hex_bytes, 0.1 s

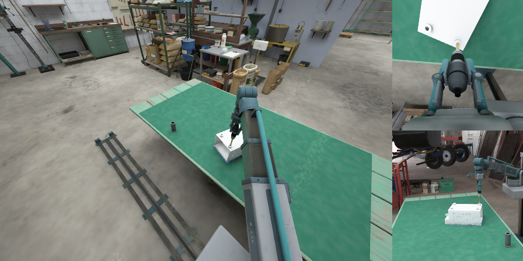R 219 527 509, 0 100 1, 81 0 -59, 29. Base. Head 44 46. Camera 811, 0 72 70, 100 0 0

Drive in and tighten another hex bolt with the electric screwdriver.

800800800800800800FFF800800800800800
